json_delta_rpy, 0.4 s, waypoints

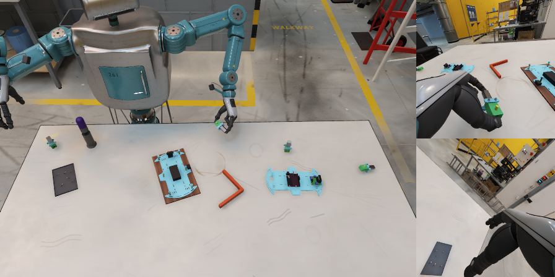R 486 -291 413, 0 0 -100, 100 0 0, 96, tips 15 -12 123, 21 106 124, 4 106 125. L 285 444 104, 28 -43 -86, -80 -60 4, 44, tips 15 -6 124, 15 -85 126, 6 -45 63. Base. Camera 1226 371 1148, -64 0 -77, 2 100 -1

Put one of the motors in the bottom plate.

{"right": {"position": {"x": 0.2, "y": -0.1, "z": -0.4}}, "left": {"position": {"x": 107.3, "y": -64.4, "z": -6.9}, "rotation": {"roll": 20.7, "pitch": 13.5, "yaw": -7.2}, "grip": 0.30, "thumb": {"thumb_x": 1.2, "thumb_y": -16.8, "thumb_z": -0.8}, "index": {"index_x": 1.1, "index_y": 14.9, "index_z": -1.0}, "middle": {"middle_x": 0.0, "middle_y": 0.1, "middle_z": 0.0}}, "base": {"forward": 0.0, "left": 0.2, "turn_left": 0.0}}
